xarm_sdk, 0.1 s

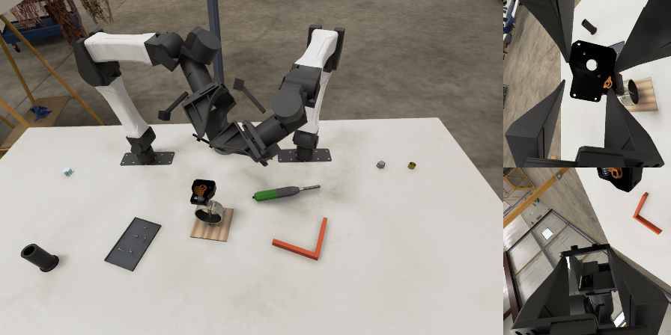R 286 4 308, 80 41 -44, -55 23 -80, 58. L 310 38 301, 31 -84 -45, -57 21 -79, 58. Camera 752 130 717, -66 -3 -75, 0 100 -3
right.set_servo_cartesian([285.9, 4.3, 307.8, -118.7, 24.1, -75.4])
right.set_gripper_position(657)
left.set_servo_cartesian([310.0, 38.4, 300.6, -119.5, -24.3, -146.4])
left.set_gripper_position(662)

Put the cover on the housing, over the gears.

right.set_servo_cartesian([286.1, 4.2, 308.0, -118.7, 24.0, -75.6])
right.set_gripper_position(605)
left.set_servo_cartesian([310.5, 45.3, 299.5, -120.3, -24.8, -145.7])
